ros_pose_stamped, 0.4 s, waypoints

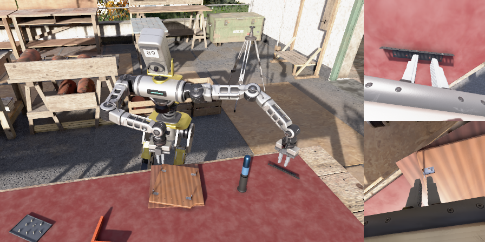R 359 111 85, -1 0 -100, -12 99 0, 12. L 139 740 60, -1 -1 -100, -50 -87 1, 26. Base. Camera 1331 532 1005, -81 -25 -53, -30 95 0
right_pose: {position: {x: 0.3586, y: 0.1110, z: 0.0854}, orientation: {x: 0.061, y: -0.998, z: -0.001, w: 0.005}}
right_gripper: {position: 0.0120}
left_pose: {position: {x: 0.1394, y: 0.7404, z: 0.0597}, orientation: {x: 0.966, y: -0.258, z: -0.004, w: 0.006}}
left_gripper: {position: 0.0261}
base: {forward: 0.0000, left: 0.0000, turn_left: 0.000}

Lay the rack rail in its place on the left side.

right_pose: {position: {x: 0.3574, y: 0.1111, z: 0.1036}, orientation: {x: 0.062, y: -0.998, z: 0.000, w: 0.006}}
left_pose: {position: {x: 0.1394, y: 0.7416, z: 0.0673}, orientation: {x: 0.996, y: 0.089, z: -0.002, w: 0.007}}
